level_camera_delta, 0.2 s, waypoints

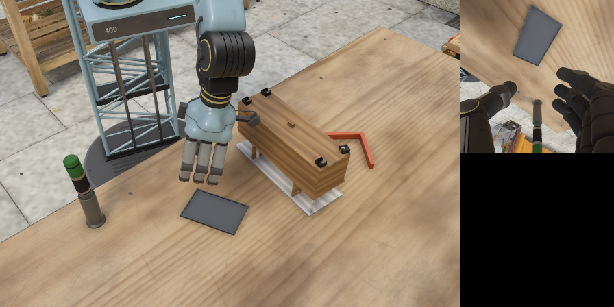R -71 688 665, -22 97 -2, 2 -1 -100, 62, tips 0 -46 176, 30 39 178, 0 39 178, -30 39 178. Base. Camera 1638, 0 71 71, 100 0 0

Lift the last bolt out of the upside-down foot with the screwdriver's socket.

R448507489500507499497t500502500i500497500m500497500r500497500 B500500500
